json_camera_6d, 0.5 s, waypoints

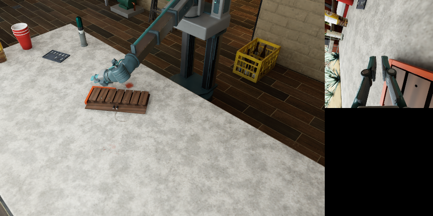R -358 -152 1435, -72 5 69, 64 45 63, 10. Base. Camera 936, 0 -73 -68
{"arm": {"position": [-0.358, -0.152, 1.435], "rotation": [0.283, -0.892, 0.353, 0.636, 0.450, 0.627], "gripper": 0.010}, "base": [0.000, 0.000, 0.000]}

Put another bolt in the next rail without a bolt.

{"arm": {"position": [-0.410, -0.193, 1.479], "rotation": [0.618, -0.480, 0.623, 0.479, 0.858, 0.185], "gripper": 0.010}, "base": [0.000, 0.000, 0.000]}
